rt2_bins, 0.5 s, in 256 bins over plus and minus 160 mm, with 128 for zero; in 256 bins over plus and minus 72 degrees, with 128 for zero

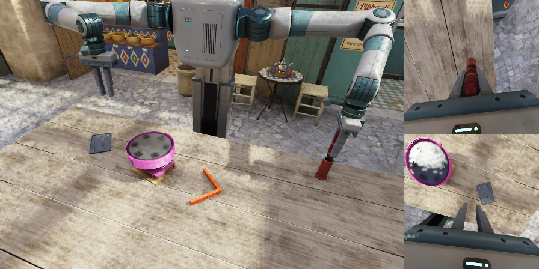R 451 -294 279, 0 0 -100, 17 -98 0, 27. L 334 624 141, -1 0 -100, -100 0 1, 30. Base. Camera 1132 358 698, -76 -26 -59, -33 94 2

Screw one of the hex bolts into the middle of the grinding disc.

0 128 128 128 128 128 128 202 128 128 207 128 129 128 216 128 128 128
